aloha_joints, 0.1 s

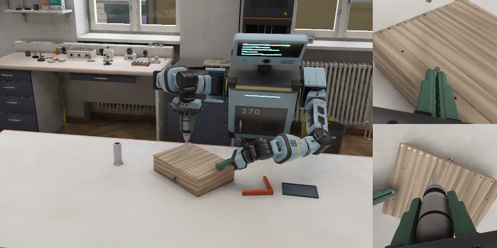R joints 139 46 -90 82 -79 105 43, 567 -312 1036, 0 0 -100, -9 -100 0, 33. L joints 93 4 -66 70 -81 52 -51, 546 -173 861, -8 -87 -48, -100 9 0, 2. Torso joints 352. Base. Camera 2054 -68 1643, -92 -15 -37, -17 99 1
[1.617, 0.076, -1.153, 1.217, -1.413, 0.912, -0.890, 0.02, 2.424, 0.799, -1.565, 1.433, -1.385, 1.824, 0.747, 0.30, 0.352, 0.000, 0.000, 0.000]

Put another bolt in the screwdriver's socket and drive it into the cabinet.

[1.558, 0.128, -1.080, 1.258, -1.340, 0.909, -0.980, 0.00, 2.433, 0.702, -1.540, 1.444, -1.354, 1.834, 0.863, 0.00, 0.352, 0.000, 0.000, 0.000]
